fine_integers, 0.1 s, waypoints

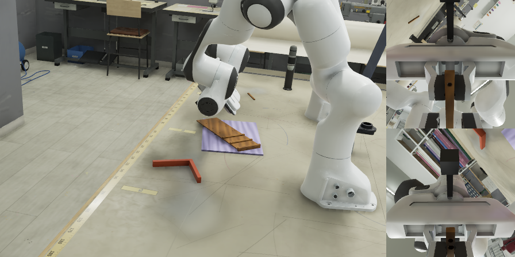R 476 -31 175, 0 100 0, -68 0 -74, 7. L 457 -7 194, -1 -100 0, 67 -1 74, 21. Camera 202 1715 701, 19 -91 -37, -97 -23 7
47575,-3098,17538,-14903,5813,5803,652,45657,-676,19400,14956,5737,-5831,2075

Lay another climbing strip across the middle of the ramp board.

47581,-3077,17510,-14901,5812,5806,5,45702,-873,19400,14916,5866,-5825,2075
